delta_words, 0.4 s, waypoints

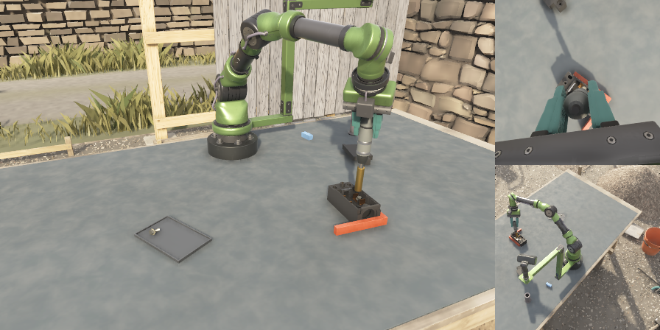R 262 283 783, 19 89 42, 90 1 -43, 30. Camera 493, 0 43 90, 100 1 0

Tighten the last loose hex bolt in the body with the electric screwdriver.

R right 8 down 16 near 10 tipaway 6 close 30
